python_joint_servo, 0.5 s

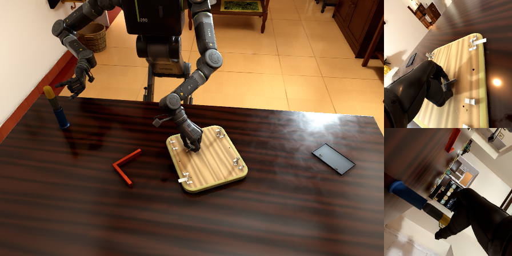R joints 2 60 -32 125 -35 -49 -2, 469 -337 170, 76 -64 -10, 63 77 -9, 71, tips 16 -12 123, 15 106 124, 6 43 74, -10 40 66, -21 39 60. L joints 55 16 -58 56 7 -85 93, 631 255 26, 8 10 -99, -54 -83 -13, 0, tips 18 -39 106, 19 -51 107, 6 -44 65, -9 -40 58, -21 -40 52. Torso joints 306. Base. Camera 1467 351 943, -73 -8 -68, -11 99 -1
right.servo_j([0.042, 1.040, -0.560, 2.189, -0.615, -0.852, -0.036])
right.gripper.move(0.071)
right.move_thumb(0.016, -0.012, 0.123)
right.move_index(0.015, 0.106, 0.124)
right.move_middle(0.006, 0.043, 0.074)
right.move_ring(-0.010, 0.040, 0.066)
right.move_little(-0.021, 0.039, 0.060)
left.servo_j([0.968, 0.286, -1.015, 0.973, 0.114, -1.480, 1.615])
left.gripper.move(0.000)
left.move_thumb(0.018, -0.039, 0.106)
left.move_index(0.019, -0.051, 0.107)
left.move_middle(0.006, -0.044, 0.065)
left.move_ring(-0.009, -0.040, 0.058)
left.move_little(-0.021, -0.040, 0.052)
torso.move(0.306)
base.move(0.000, 0.000, 0.000)

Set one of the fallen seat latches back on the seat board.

right.servo_j([0.042, 1.038, -0.563, 2.185, -0.616, -0.850, -0.037])
right.gripper.move(0.072)
right.move_index(0.016, 0.106, 0.124)
right.move_ring(-0.010, 0.040, 0.067)
right.move_little(-0.021, 0.039, 0.059)
left.servo_j([0.996, 0.318, -1.022, 1.045, 0.148, -1.541, 1.600])
left.move_thumb(0.019, -0.045, 0.103)
left.move_index(0.020, -0.047, 0.104)
left.move_middle(0.006, -0.045, 0.063)
left.move_ring(-0.010, -0.042, 0.057)
left.move_little(-0.021, -0.041, 0.051)
torso.move(0.308)
